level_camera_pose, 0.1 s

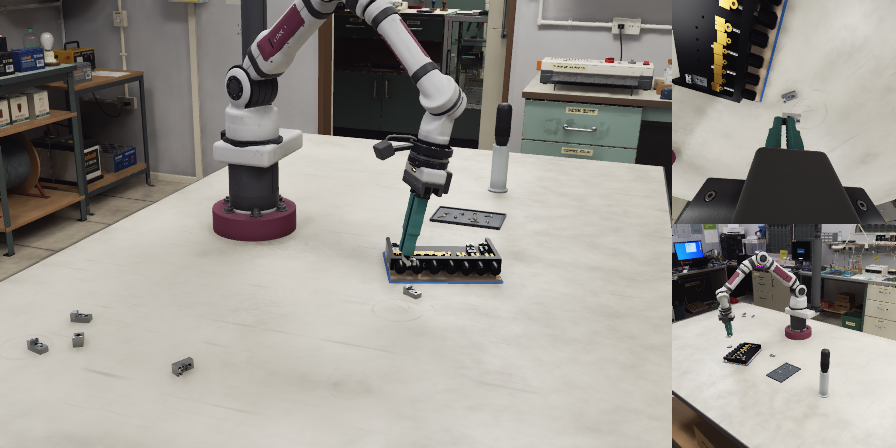R 121 447 1174, -19 98 -6, 26 -1 -97, 6. Camera 532, 0 33 94, 100 -1 0
R530612543481598494526499403006

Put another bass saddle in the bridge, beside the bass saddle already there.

R539611552482598496520500402000
